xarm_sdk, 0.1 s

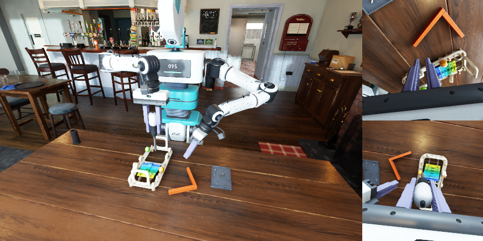R 511 9 291, -1 0 -100, 0 -100 0, 34. L 413 138 106, 6 -44 -90, 95 -25 19, 15. Base. Camera 1101 245 644, -88 -18 -45, -20 98 1
right.set_servo_cartesian([510.9, 9.0, 290.8, -179.8, 0.4, -0.1])
right.set_gripper_position(228)
left.set_servo_cartesian([412.6, 137.7, 106.1, 168.1, 23.4, 70.3])
left.set_gripper_position(97)
base.move(0.0, 0.0, 0.0)

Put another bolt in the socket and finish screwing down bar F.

right.set_servo_cartesian([510.8, 9.1, 291.9, -179.9, 0.4, -0.2])
right.set_gripper_position(162)
left.set_servo_cartesian([410.7, 183.6, 106.6, 177.8, 29.1, 82.3])
